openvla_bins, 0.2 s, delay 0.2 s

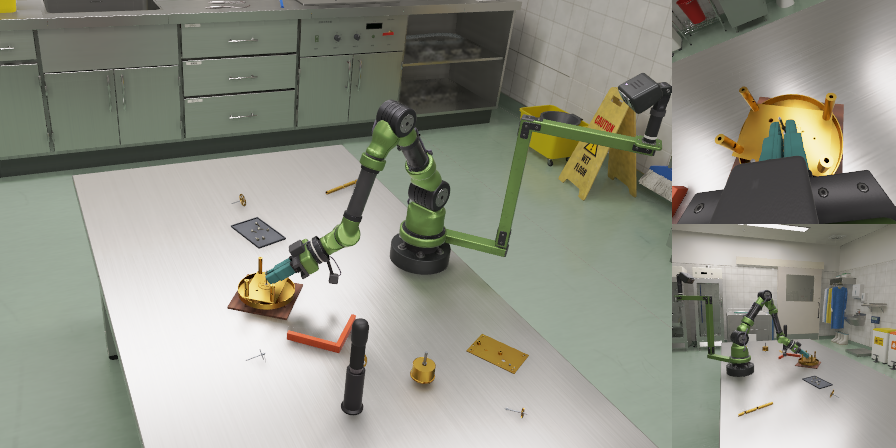R -162 134 1796, -86 49 15, -12 -48 87, 7. Camera 1079, 7 -87 -50

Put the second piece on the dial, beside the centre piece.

135 120 124 128 128 128 23
